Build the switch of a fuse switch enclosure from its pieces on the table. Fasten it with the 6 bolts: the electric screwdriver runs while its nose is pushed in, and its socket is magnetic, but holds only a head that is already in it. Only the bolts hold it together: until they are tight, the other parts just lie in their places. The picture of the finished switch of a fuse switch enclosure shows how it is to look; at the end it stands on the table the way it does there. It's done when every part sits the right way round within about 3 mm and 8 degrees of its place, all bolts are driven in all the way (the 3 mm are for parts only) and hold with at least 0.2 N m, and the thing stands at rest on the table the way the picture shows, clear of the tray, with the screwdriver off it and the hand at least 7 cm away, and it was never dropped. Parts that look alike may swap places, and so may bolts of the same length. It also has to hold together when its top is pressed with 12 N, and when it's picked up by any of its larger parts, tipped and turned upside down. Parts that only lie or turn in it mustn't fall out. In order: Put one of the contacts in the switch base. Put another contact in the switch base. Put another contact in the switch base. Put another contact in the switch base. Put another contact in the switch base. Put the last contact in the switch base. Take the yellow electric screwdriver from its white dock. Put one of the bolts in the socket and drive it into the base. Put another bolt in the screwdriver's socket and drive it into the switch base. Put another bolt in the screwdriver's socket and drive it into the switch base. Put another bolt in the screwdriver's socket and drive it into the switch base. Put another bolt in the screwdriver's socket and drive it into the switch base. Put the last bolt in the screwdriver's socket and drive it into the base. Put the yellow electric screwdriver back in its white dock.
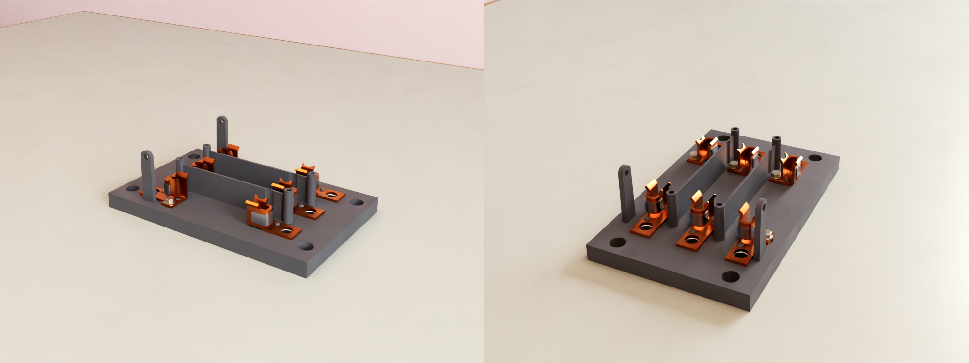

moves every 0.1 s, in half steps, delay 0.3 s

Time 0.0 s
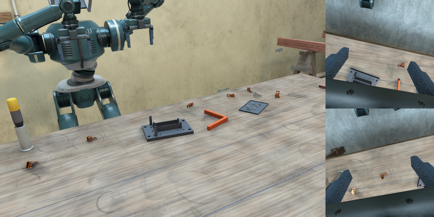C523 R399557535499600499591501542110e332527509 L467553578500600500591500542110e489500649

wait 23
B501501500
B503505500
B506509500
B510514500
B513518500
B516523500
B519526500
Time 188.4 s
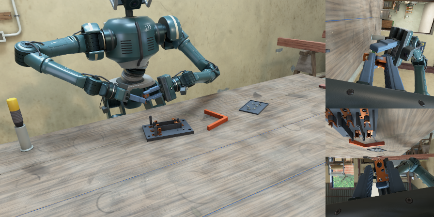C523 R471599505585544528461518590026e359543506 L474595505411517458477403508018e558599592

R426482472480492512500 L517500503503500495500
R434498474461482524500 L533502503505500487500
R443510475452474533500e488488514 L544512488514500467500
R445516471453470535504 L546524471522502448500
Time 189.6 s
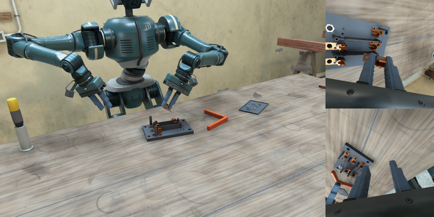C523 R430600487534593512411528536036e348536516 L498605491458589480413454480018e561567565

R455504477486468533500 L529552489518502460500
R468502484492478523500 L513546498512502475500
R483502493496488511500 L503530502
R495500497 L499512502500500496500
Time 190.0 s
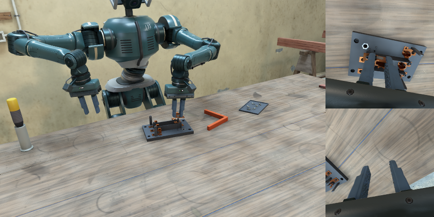C523 R420601481508600504401508508036e350534514 L507612486493600497403492476018e550560554

hold
hold
hold
L500500500
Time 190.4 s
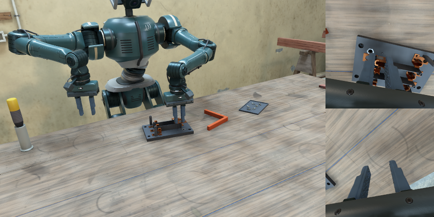C523 R417601480501600501400501500036e352533513 L507617486501600500403501477018e545560551

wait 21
L499508502
L496524503
L496534503
L496534503
L499526502
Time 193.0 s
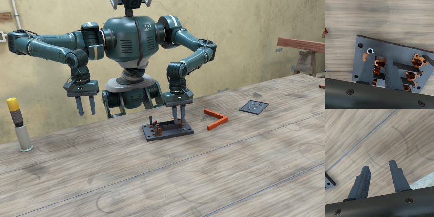C523 R417601480501600501400501501036e352533513 L507618486501600500403501477018e545560551

hold
L500502500
hold
hold
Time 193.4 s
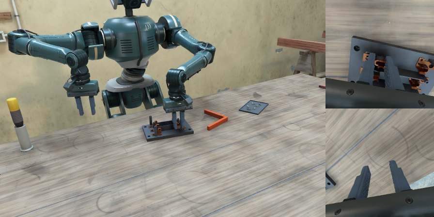C523 R417601480501600501400501501036e352533513 L507625487501600500403501477018e544564551

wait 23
L502502501
L502506501
L502508501
L502508501
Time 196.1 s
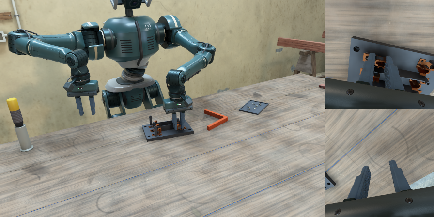C523 R417601480501600501400501501036e352533513 L507625487501600500403501477018e544564551

L499506502
hold
hold
hold
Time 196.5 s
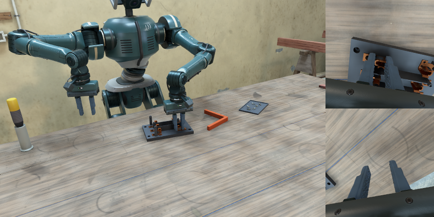C523 R417601480501600501400501501036e352533513 L507626487501600500403501477018e544564552

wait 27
L499502502503500499515
L499500502503500499508
L499500502500500500500
hold
L501490498
L501474498
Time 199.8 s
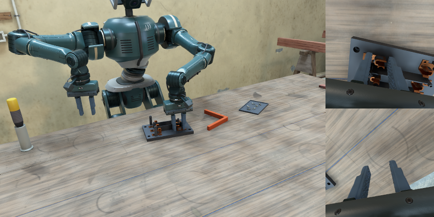C523 R417601480501600501400501501036e352533513 L507626487501600501403501477033e544564551

L500454500
L501442503
L502442501
L503452499
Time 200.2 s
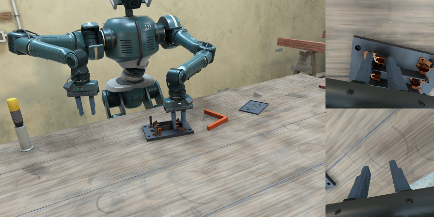C523 R417601480501600501400501501036e352533513 L507623487501600500403501477026e545563551

L500470500
L502486501
hold
hold
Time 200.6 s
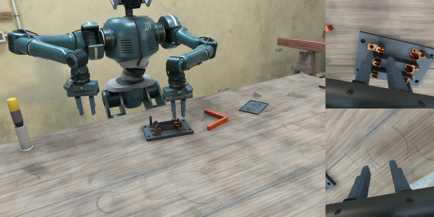C523 R417601480501600501400501501036e352533513 L507611487501600500403501477026e546558551

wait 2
Re500508500
Re498518499
Re496524500
Re497522501
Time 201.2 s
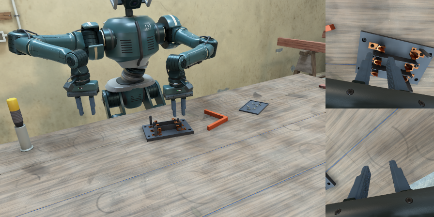C523 R417601480501600501400501501036e352533513 L507610488501600500403501477026e547557551

R500502500e497522501
hold
hold
L500502500
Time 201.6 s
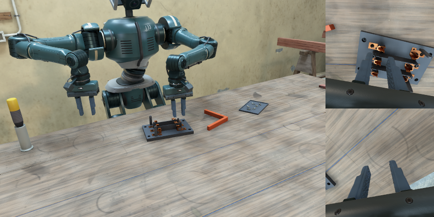C523 R417601480501600501400501501036e351537513 L507611488501600500403501477026e547557551

hold
hold
hold
hold
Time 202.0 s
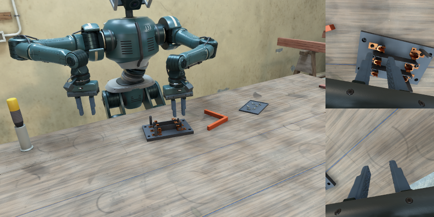C523 R417601480501600501400501501036e351539513 L507611487501600500403501477026e547557551

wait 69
R500498500 L500498500
R500486500 L500486500
R500470500e500474500 L500470500e500470500
R500460500e501456498 L500460500e497454501
R500462500e501456498 L500462500
R500476500 L500476500
L500492500
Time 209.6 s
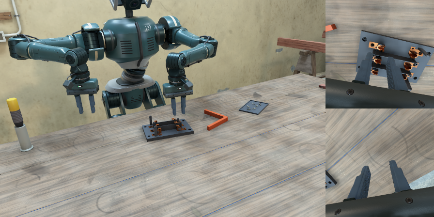C523 R417598480501600501400501501036e351537513 L507607487501600500403501477026e547555551

hold
hold
hold
hold
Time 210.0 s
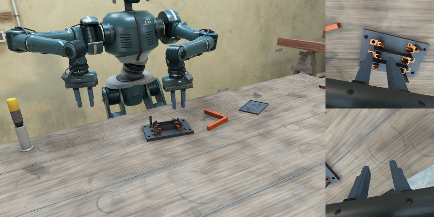C523 R417592480501600501400501501036e351531513 L507602488501600500403501477026e547549551

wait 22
R500500500500500500504 L500500500500500500507
R494492499 L513498505
R483480497500500500513 L533498514500498500515
R471464495 L563496526
